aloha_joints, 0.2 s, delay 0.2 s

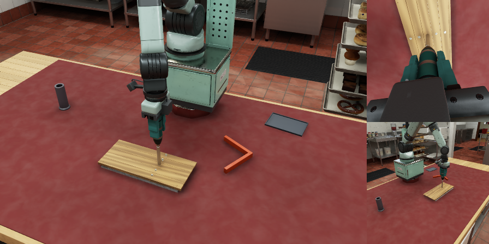R joints 4 35 18 118 -22 30 -59, 412 50 169, -1 -1 -100, 100 0 -1, 32. Camera 1157 458 811, -74 -32 -59, -39 92 -1
[0.062, 0.619, 0.319, 2.060, -0.383, 0.521, -1.035, 0.34]

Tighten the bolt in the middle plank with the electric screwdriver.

[0.062, 0.612, 0.323, 2.066, -0.380, 0.521, -1.034, 0.01]
